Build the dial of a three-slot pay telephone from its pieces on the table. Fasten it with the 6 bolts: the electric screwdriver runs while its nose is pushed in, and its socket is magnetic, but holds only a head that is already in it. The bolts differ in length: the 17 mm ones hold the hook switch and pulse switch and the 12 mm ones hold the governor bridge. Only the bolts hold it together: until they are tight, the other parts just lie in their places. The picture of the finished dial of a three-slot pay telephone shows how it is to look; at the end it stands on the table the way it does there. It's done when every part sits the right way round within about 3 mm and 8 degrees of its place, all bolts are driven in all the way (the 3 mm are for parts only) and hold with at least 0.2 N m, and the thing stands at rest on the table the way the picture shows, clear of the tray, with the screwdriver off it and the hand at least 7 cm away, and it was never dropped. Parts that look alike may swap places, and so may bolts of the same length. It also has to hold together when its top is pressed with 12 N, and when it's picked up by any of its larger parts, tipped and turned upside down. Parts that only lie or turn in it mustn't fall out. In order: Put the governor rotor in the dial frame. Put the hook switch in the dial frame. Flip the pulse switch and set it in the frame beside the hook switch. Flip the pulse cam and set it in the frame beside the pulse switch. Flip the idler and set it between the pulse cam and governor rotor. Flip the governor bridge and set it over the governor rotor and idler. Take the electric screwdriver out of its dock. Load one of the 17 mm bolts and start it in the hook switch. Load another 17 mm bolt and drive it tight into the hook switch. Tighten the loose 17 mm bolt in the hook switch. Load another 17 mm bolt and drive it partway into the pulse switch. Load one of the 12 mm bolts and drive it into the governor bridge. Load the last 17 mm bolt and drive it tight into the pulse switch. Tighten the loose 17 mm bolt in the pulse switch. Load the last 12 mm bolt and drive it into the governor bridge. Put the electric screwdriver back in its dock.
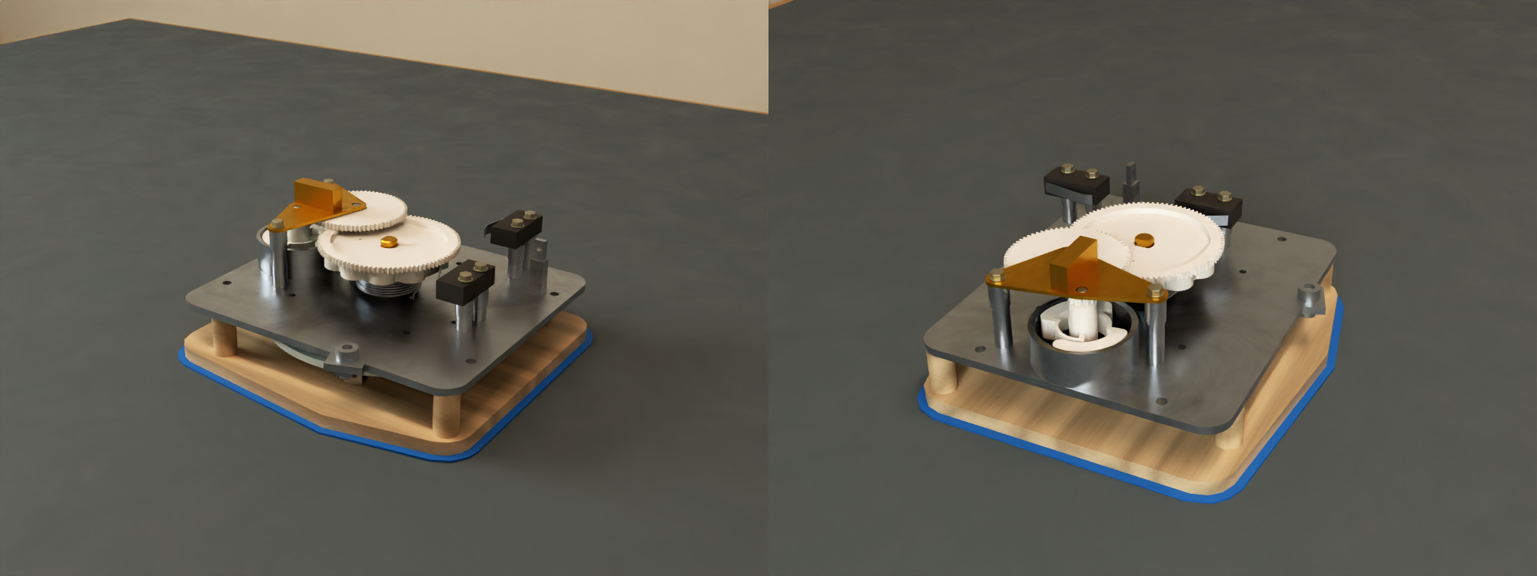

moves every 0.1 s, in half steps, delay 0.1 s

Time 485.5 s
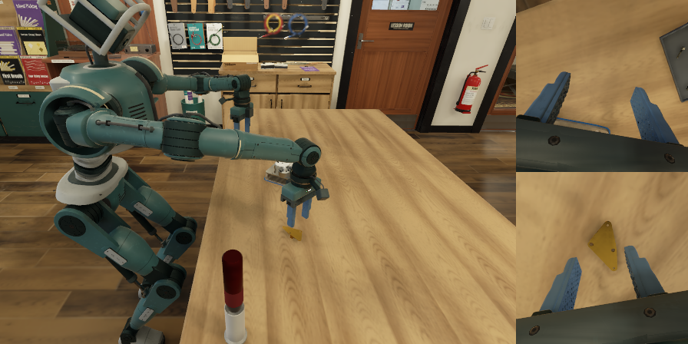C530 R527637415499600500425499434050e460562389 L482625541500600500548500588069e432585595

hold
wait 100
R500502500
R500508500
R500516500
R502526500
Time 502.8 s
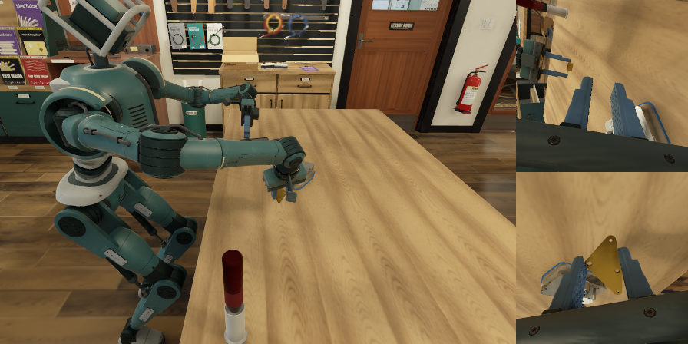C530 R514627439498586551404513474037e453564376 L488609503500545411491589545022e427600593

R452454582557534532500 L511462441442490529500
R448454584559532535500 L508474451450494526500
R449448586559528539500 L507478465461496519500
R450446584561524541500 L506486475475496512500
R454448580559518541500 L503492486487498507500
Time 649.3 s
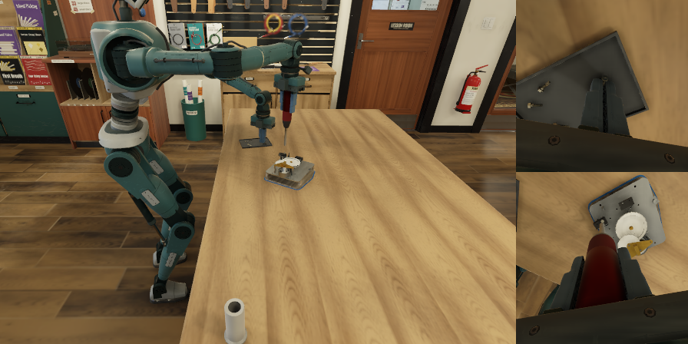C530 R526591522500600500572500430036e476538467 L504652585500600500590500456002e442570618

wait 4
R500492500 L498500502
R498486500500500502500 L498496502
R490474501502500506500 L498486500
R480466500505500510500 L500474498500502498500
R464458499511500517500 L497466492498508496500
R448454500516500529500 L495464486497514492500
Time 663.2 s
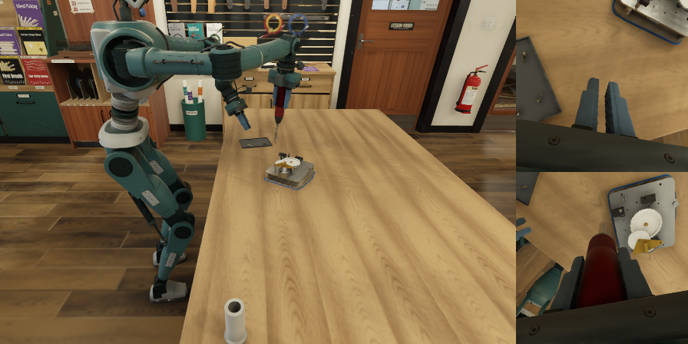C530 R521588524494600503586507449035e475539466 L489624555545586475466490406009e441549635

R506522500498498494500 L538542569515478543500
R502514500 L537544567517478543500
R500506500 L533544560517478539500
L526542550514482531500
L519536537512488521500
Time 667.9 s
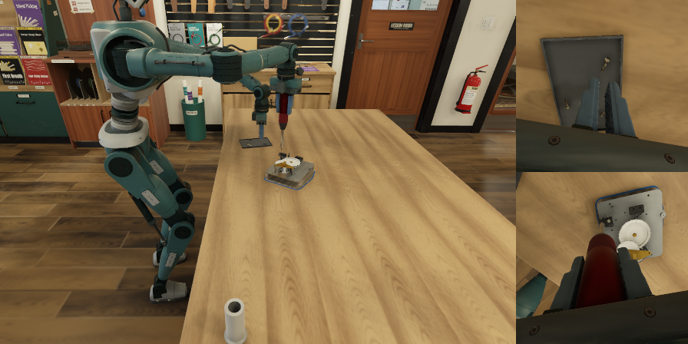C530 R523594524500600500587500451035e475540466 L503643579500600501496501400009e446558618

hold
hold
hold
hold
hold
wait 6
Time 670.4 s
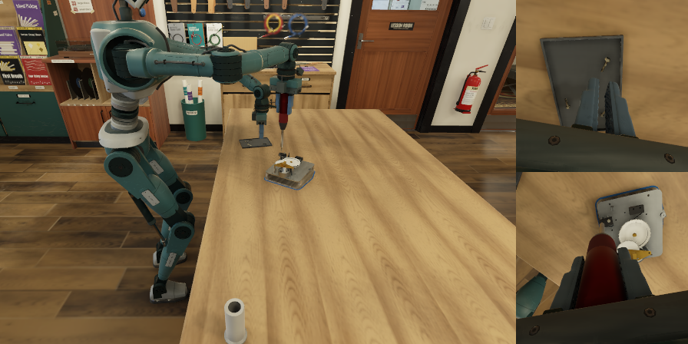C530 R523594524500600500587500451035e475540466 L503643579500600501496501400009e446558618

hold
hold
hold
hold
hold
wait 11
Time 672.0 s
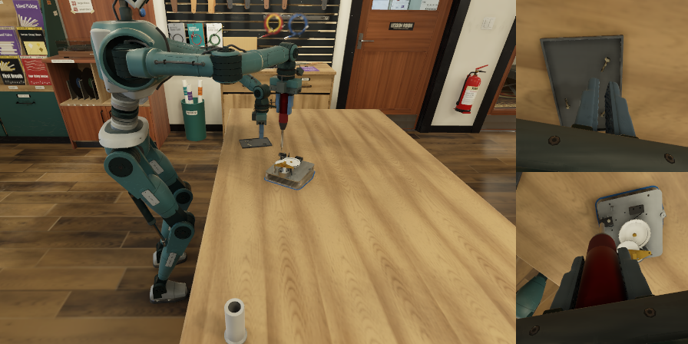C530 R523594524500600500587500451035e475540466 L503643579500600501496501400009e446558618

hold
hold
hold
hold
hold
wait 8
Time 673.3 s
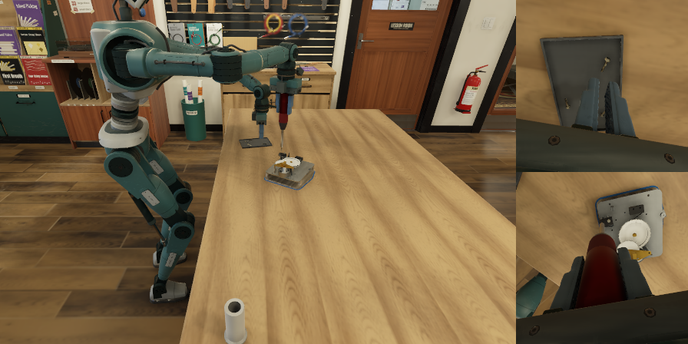C530 R523594524500600500587500451035e475540466 L503643579500600501496501400009e446558618

hold
hold
hold
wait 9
R500500500
R498504500
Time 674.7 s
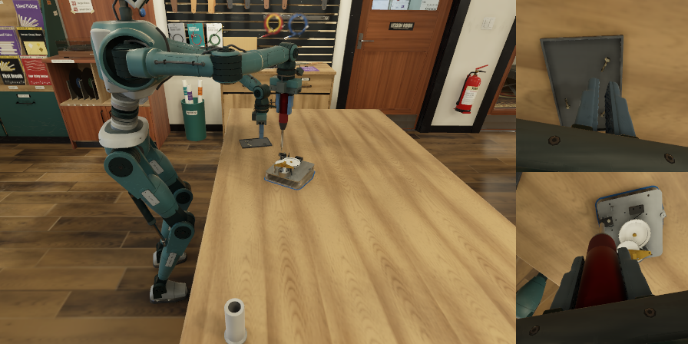C530 R523594524500600500587500451035e475540466 L503643579500600501496501400009e446558618

R498506498
R498506498
R500504498
R500504500
R500502500
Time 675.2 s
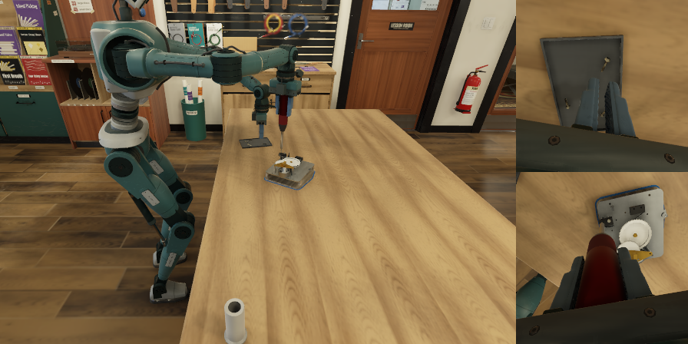C530 R523595524500600500587500451035e475541466 L503643579500600501496501400009e446558618

R500502500
R500500500
R500502500
R500502500
R500502500
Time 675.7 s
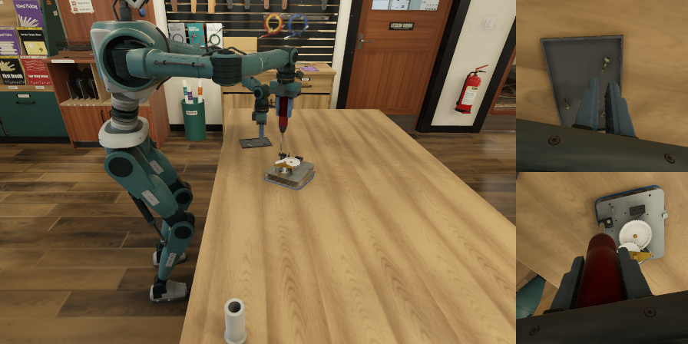C530 R523597524500600500587500451035e475542466 L503643579500600501496501400009e446558618

R500502502
hold
R500502502
R500502500
R500502500
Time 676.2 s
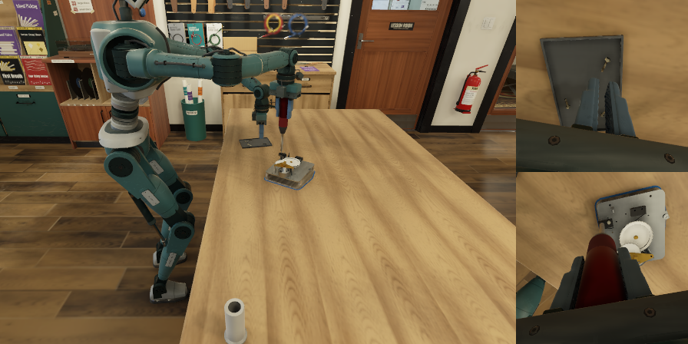C530 R523598524500600500587500451035e475542466 L503643579500600501496501400009e446558618

R500502500
R500502500
R500502500
R500498500
hold
hold
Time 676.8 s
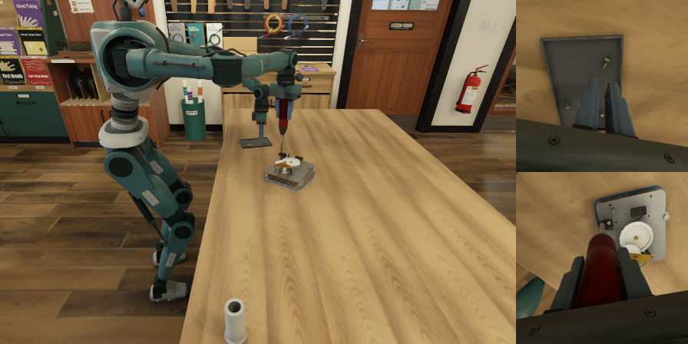C530 R523599524500600500587500451035e475543466 L503643579500600501496501400009e446558618

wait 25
R500500500
R500504500
R500510500
R500514500
R500512500
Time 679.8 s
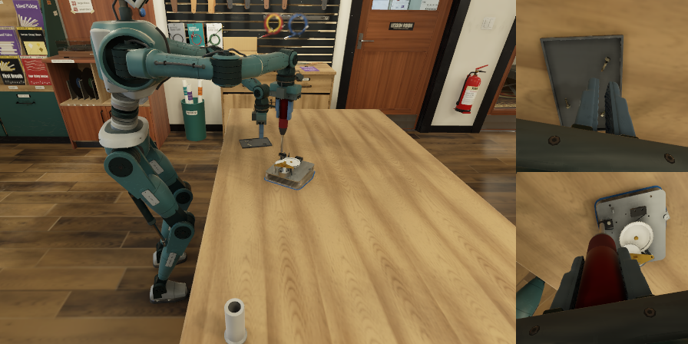C530 R523599524500600500587500451035e475543466 L502643579500600501496501400009e446558618

R500512500
hold
R500510500
hold
hold
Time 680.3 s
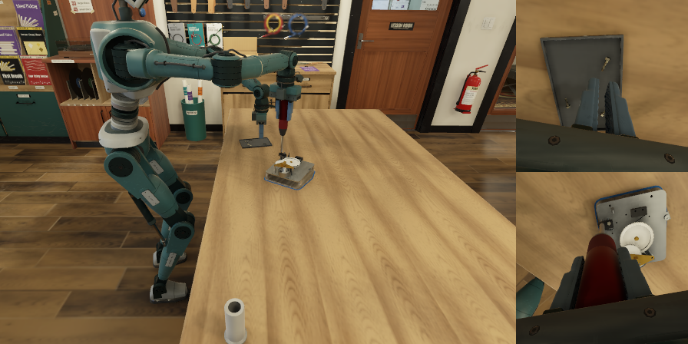C530 R523600524500600500587500451035e475543467 L502643579500600501496501400009e446558618

hold
R500510500
hold
hold
R500510500
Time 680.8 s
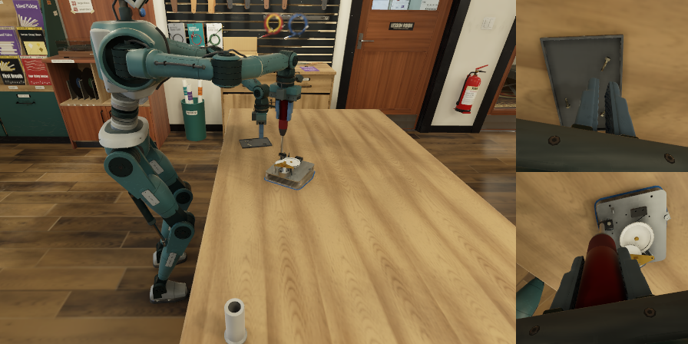C530 R523600524500600500587500451035e475543467 L502643579500600501496501400009e446558618

hold
hold
R500510500
hold
hold
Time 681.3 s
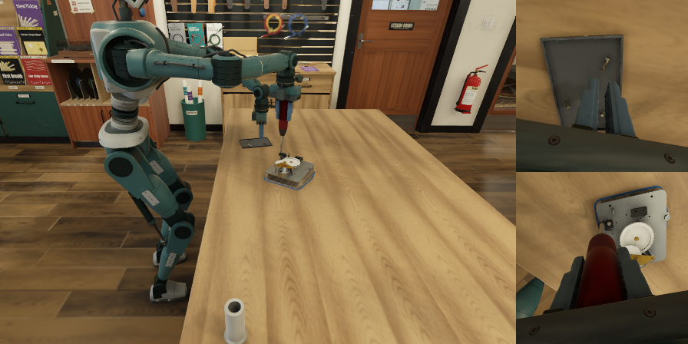C530 R523600524500600500587500451035e475544467 L502643579500600501496501400009e446558618

R500510500
hold
R500512500
hold
hold
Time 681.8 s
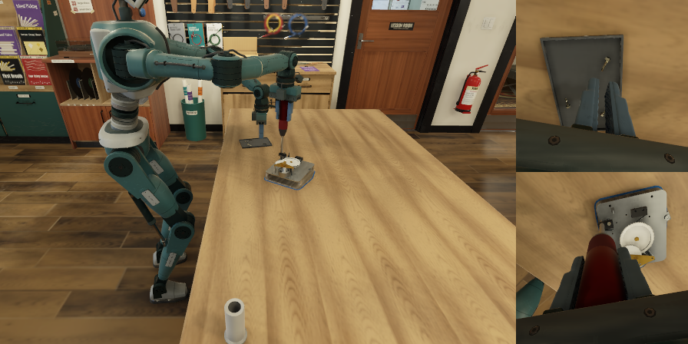C530 R523600524500600500587500451035e475544467 L502643579500600501496501400009e446558618

hold
hold
hold
R500512500
hold
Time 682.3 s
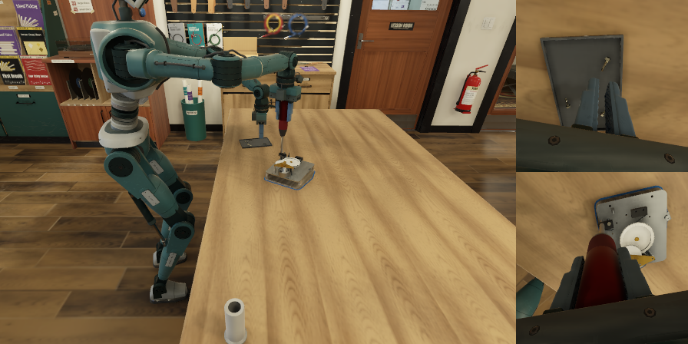C530 R523600524500600500587500451035e476544467 L502643579500600501496501400009e446558618

hold
hold
hold
hold
hold
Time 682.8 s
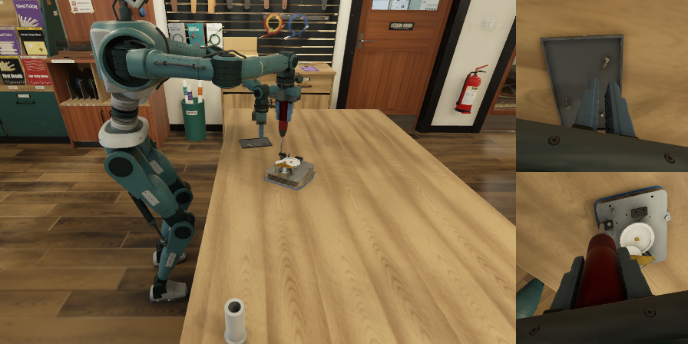C530 R523601524500600500587500451035e476544467 L502643579500600501496501400009e446558618

hold
R500512500
hold
hold
hold
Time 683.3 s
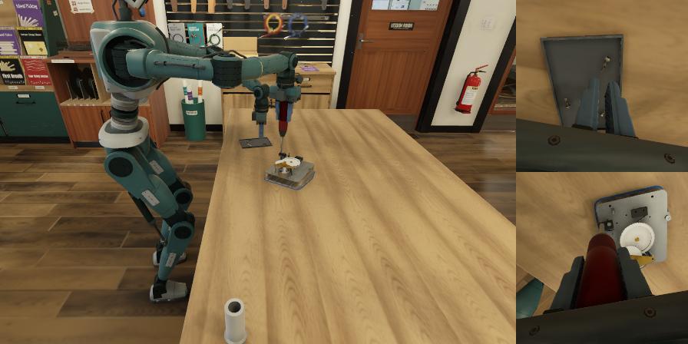C530 R523601524500600500587500451035e476544467 L502643579500600501496501400009e446558618

hold
hold
hold
R500512500
hold
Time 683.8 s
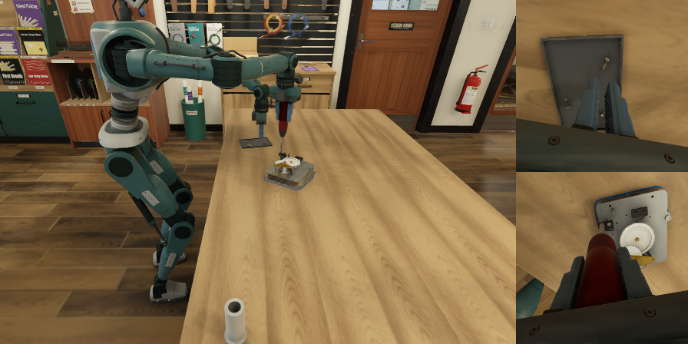C530 R523601524500600500587500451035e476544467 L502643579500600501496501400009e446558618

hold
hold
hold
hold
hold
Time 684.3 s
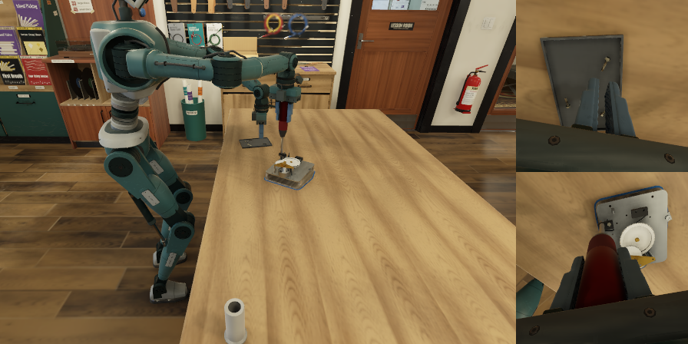C530 R523601524500600500587500451035e476544467 L502643579500600501496501400009e446558618

hold
hold
hold
hold
hold
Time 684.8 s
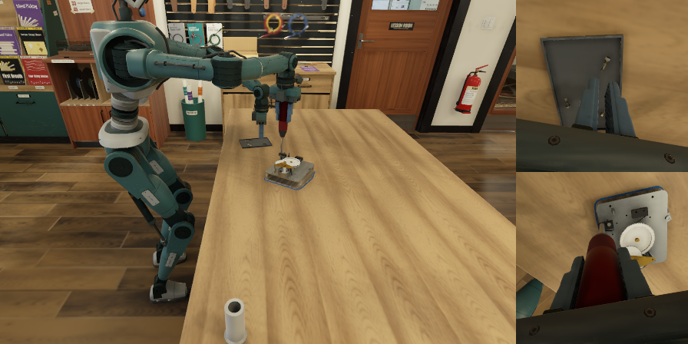C530 R523601524500600500587500451035e476544467 L502643579500600501496501400009e446558618

hold
hold
hold
hold
hold
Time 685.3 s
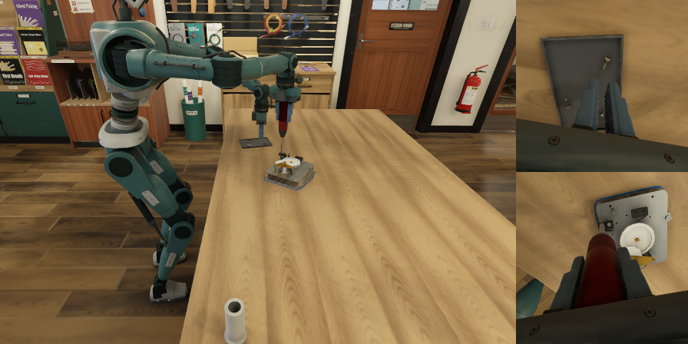C530 R523601524500600500587500451035e476544467 L502643579500600501496501400009e446558618

hold
hold
hold
R500504500
R500496500
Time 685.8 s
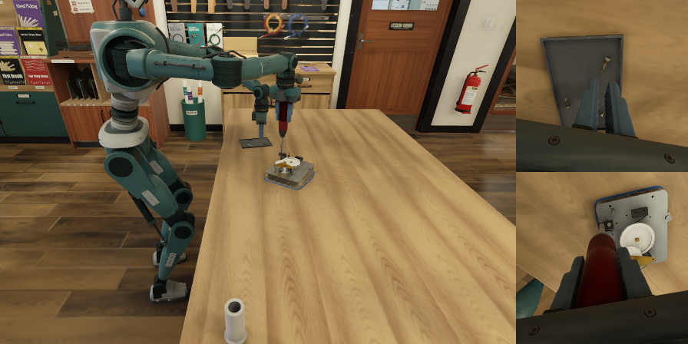C530 R523601524500600500587500451035e476544467 L502643579500600501496501400009e446558618

R500490500
R500484498
R500480498
R502476498
R506486498
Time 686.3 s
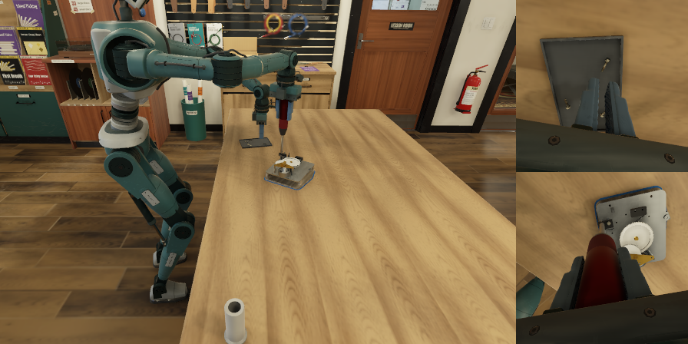C530 R523599524500600500587500451035e475543466 L503643579500600501496501400009e446558618

R512492495
R513496493
R511498491
R506502496
R502504498
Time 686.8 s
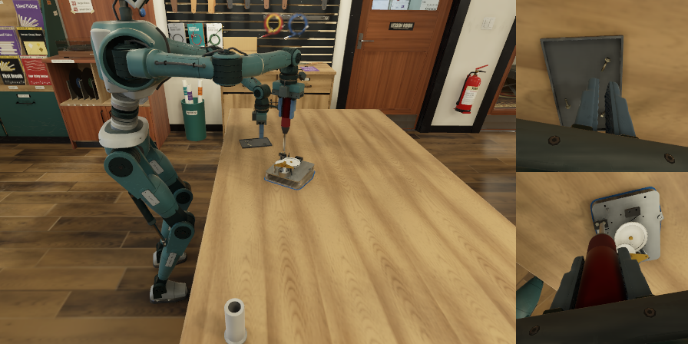C530 R526597523500600500587500451035e476542467 L503643579500600501496501400009e446558618

hold
hold
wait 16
R500498500
R500502500
hold
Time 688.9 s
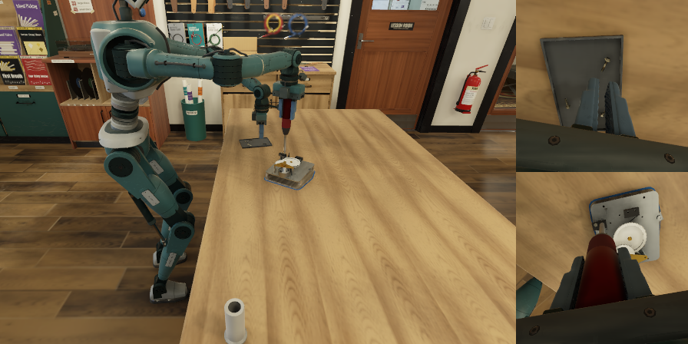C530 R526598522500600500587500451035e476543467 L503643579500600501496501400009e446558618

R500502500
R500502500
R500504500
hold
R500506500
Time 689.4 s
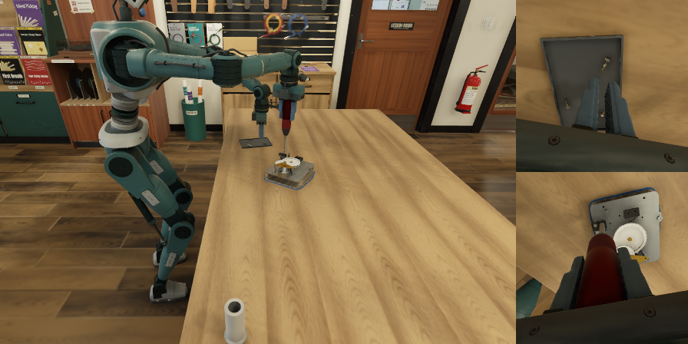C530 R526599523500600500587500451035e476543467 L503643579500600501496501400009e446558618

R500508500
R500508500
R500508500
R500510500
hold
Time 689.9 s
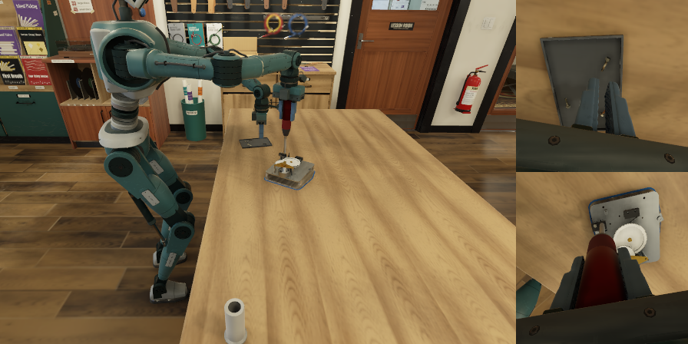C530 R526599523500600500587500451035e476543467 L502643579500600501496501400009e446558618

hold
hold
hold
hold
hold
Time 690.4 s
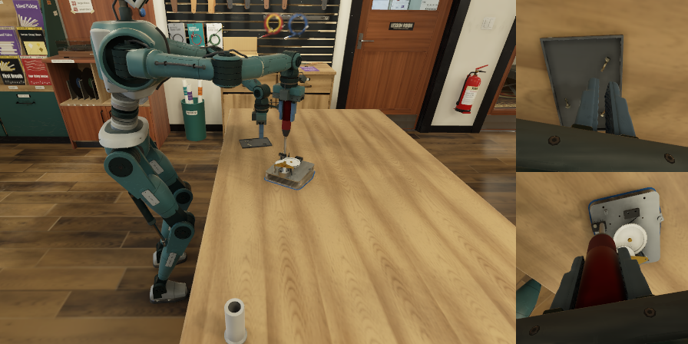C530 R526600523500600500587500451035e476544467 L502643579500600501496501400009e446558618

hold
hold
hold
hold
hold
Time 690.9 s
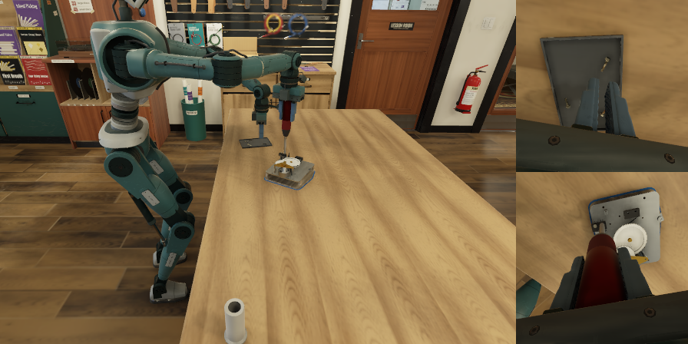C530 R526600523500600500587500451035e476544467 L503643579500600501496501400009e446558618

hold
hold
hold
hold
hold
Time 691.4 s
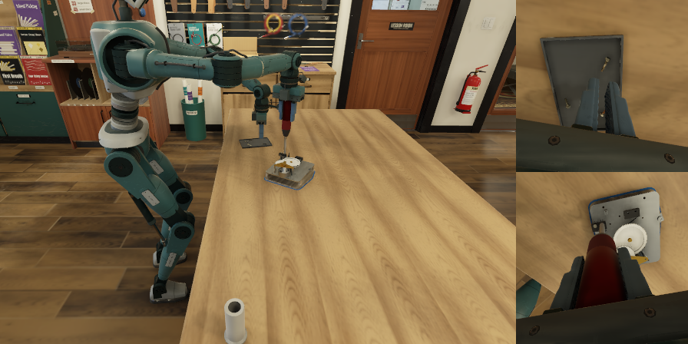C530 R526600523500600500587500451035e476544467 L503643579500600501496501400009e446558618

hold
hold
hold
hold
hold
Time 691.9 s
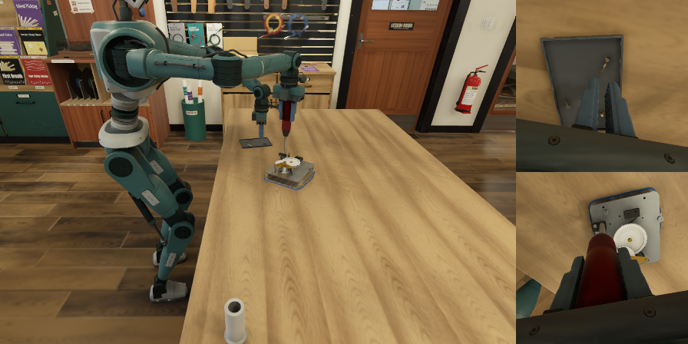C530 R526600523500600500587500451035e476544467 L502643579500600501496501400009e446558618

R500508500
R500510500
R498510500
R498510500
hold
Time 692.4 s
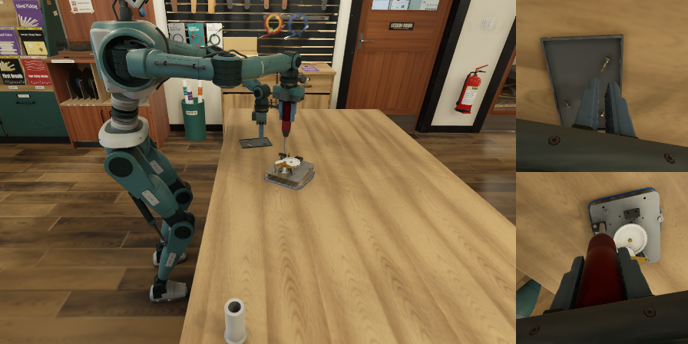C530 R526600523500600500587500451035e476544467 L502643579500600501496501400009e446558618

hold
hold
R500508500
hold
R500510500
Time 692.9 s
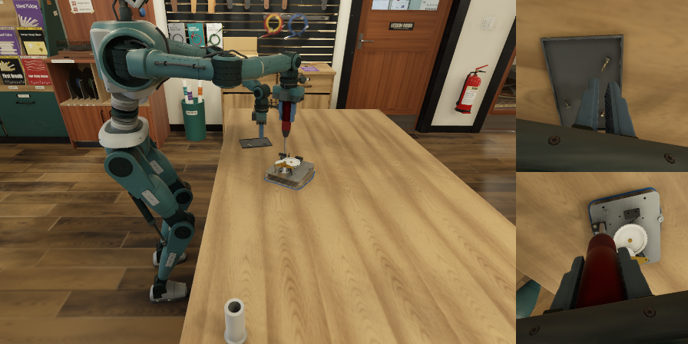C530 R526601523500600500587500451035e476544467 L502643579500600501496501400009e446558618

hold
hold
hold
hold
R500510498
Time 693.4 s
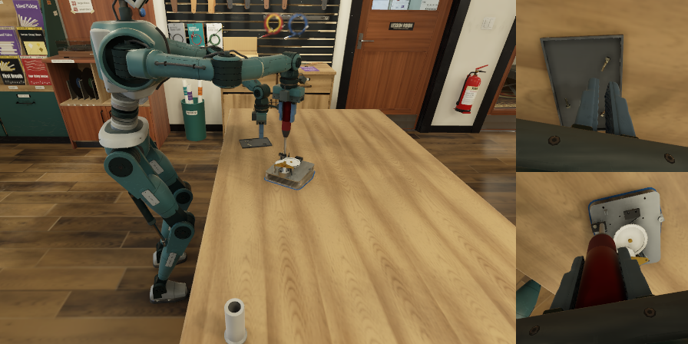C530 R526601523500600500587500451035e476544467 L502643579500600501496501400009e446558618

hold
hold
R500510500
hold
hold
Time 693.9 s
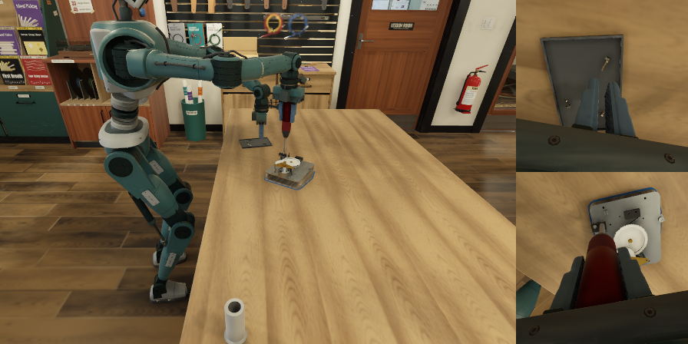C530 R526601523500600500587500451035e476544467 L502643579500600501496501400009e446558618

hold
R500510500
hold
hold
hold
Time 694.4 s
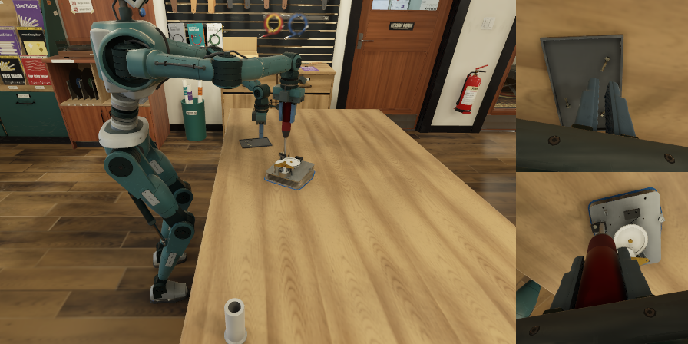C530 R526601523500600500587500451035e476544467 L502643579500600501496501400009e446558618

hold
hold
hold
hold
hold
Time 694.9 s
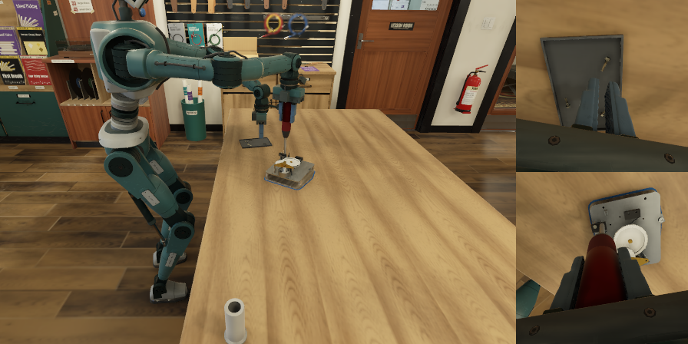C530 R526601523500600500587500451035e476544467 L502643579500600501496501400009e446558618

hold
hold
hold
hold
hold
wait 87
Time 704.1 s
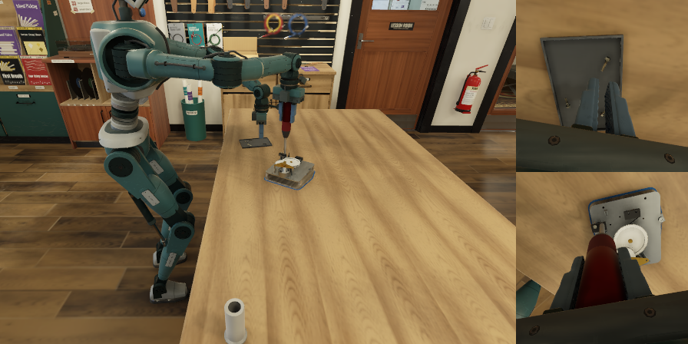C530 R526601523500600500587500451035e476544467 L502643579500600501496501400009e446558618

hold
hold
hold
hold
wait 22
L500500500500500500505
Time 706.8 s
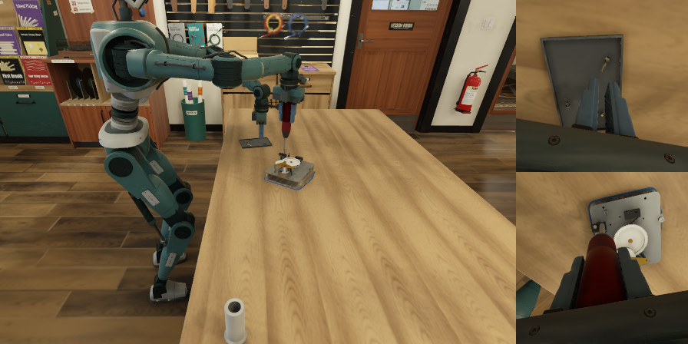C530 R526601523500600500587500451035e476544467 L502643579500600501496501400009e446558618

R500506500 L502504500
R500502500 L504510500500500500497
R500494500 L506520500500502500500
R500482500 L510526499
R500470500 L510530501500502500500
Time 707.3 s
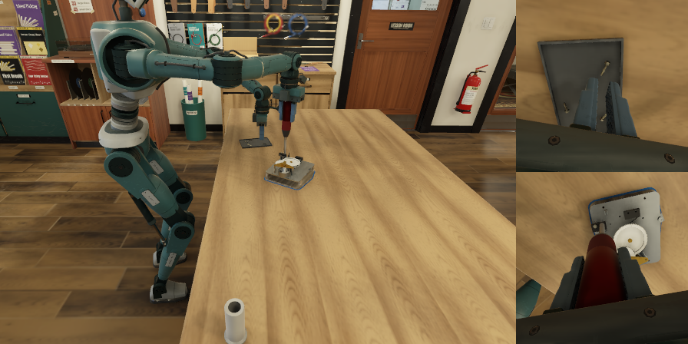C530 R526600523500600500587500451035e476544467 L503646579501600501495501400011e446559617

R500452500 L506528502500502500500
R498452500 L504522500
R500460500 L502516500
R500470500 L502510500
R500478500 L500506500
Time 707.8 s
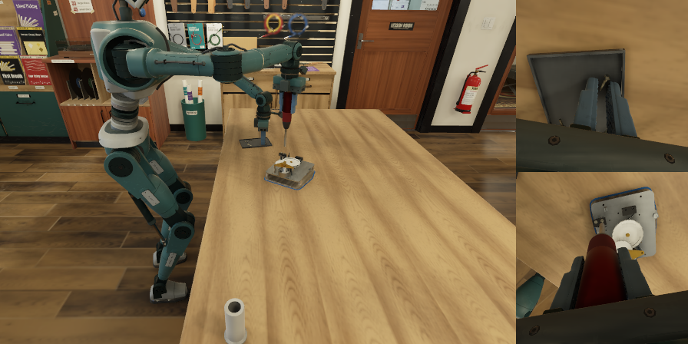C530 R526591522500600500587500451035e476540467 L505651579500600501494501400011e446564613

hold
R500494500
hold
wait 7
L500502500500500500489
hold
